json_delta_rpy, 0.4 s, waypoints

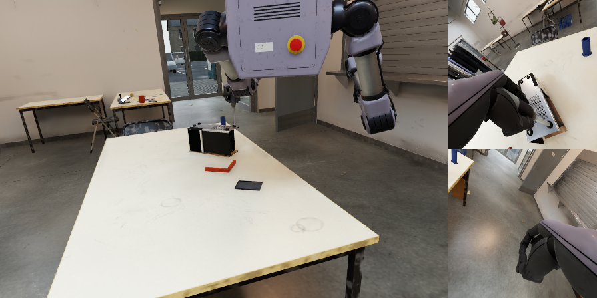R 480 -331 310, 1 0 -100, 100 0 1, 0, tips 16 41 108, 21 51 108, 5 44 69, -11 41 61, -27 38 55. L 642 307 315, -1 4 -100, -19 -98 -3, 25, tips 14 -18 124, 21 -57 126, 5 -58 125, -12 -43 56, -28 -40 50. Base. Camera -947 -61 591, 91 25 -33, 24 -97 -7

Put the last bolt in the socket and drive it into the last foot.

{"right": {"position": {"x": 0.2, "y": 0.1, "z": 0.1}, "thumb": {"thumb_x": 0.3, "thumb_y": 0.3, "thumb_z": 0.3}, "index": {"index_x": 0.1, "index_y": -0.2, "index_z": -0.6}, "middle": {"middle_x": 0.0, "middle_y": 0.0, "middle_z": -0.8}, "ring": {"ring_x": -0.1, "ring_y": 0.0, "ring_z": -0.8}, "little": {"little_x": -0.2, "little_y": -0.2, "little_z": -0.7}}, "left": {"position": {"x": 0.2, "y": 0.1, "z": 0.9}, "grip": 0.10, "thumb": {"thumb_x": 5.9, "thumb_y": -45.0, "thumb_z": -18.0}, "index": {"index_x": -1.9, "index_y": 25.0, "index_z": -11.5}, "middle": {"middle_x": 0.0, "middle_y": 17.7, "middle_z": -9.6}, "ring": {"ring_x": 0.2, "ring_y": 0.0, "ring_z": -0.4}, "little": {"little_x": 0.3, "little_y": 0.3, "little_z": 0.4}}}
